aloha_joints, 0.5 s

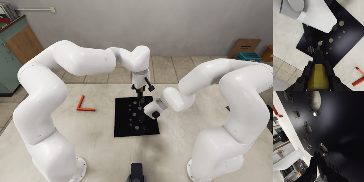R joints 12 15 14 142 73 46 -36, 348 -42 42, -25 70 -67, -15 -71 -69, 6. L joints 35 16 6 102 -2 62 80, 473 -22 193, -1 1 -100, -62 78 1, 33. Camera -82 0 806, 66 0 -75, 0 -100 0
[0.606, 0.284, 0.111, 1.783, -0.033, 1.090, 1.397, 0.37, 0.204, 0.256, 0.250, 2.485, 1.274, 0.811, -0.620, 0.07]

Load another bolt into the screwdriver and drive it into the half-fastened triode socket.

[0.605, 0.284, 0.110, 1.806, -0.032, 1.062, 1.396, 0.00, 0.208, 0.273, 0.254, 2.478, 1.283, 0.807, -0.627, 0.06]
